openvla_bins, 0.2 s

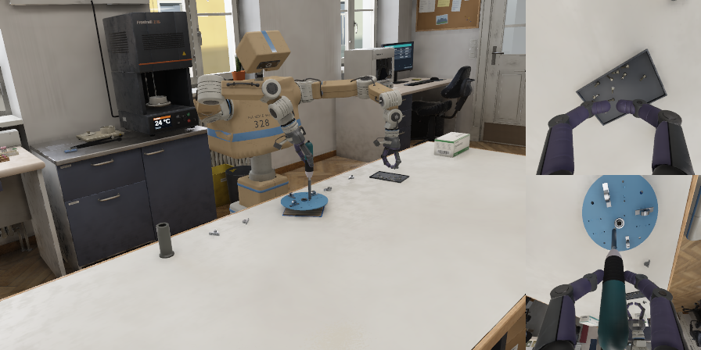R 169 -47 1591, 46 79 40, -33 -26 91, 24, tips 0 -20 145, 0 21 146. L 567 -30 1901, 5 95 29, -35 -26 90, 7, tips 0 12 130, 0 -12 130. Base. Camera 643, -7 -95 -31

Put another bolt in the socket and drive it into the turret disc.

128 128 128 128 128 128 18 128 128 128 128 128 128 129 137 131 128 128 128 13 128 128 128 128 128 128 128 128 128
